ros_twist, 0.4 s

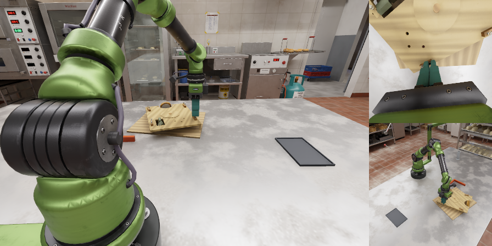R 465 -184 58, -1 -1 -100, 99 -10 -1, 6. Camera -174 -122 314, 90 -2 -43, -3 -100 -1

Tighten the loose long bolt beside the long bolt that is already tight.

twist: {linear: {x: 0.000, y: 0.000, z: 0.000}, angular: {x: 0.01, y: 0.00, z: -0.17}}
gripper: {position: 0.010}
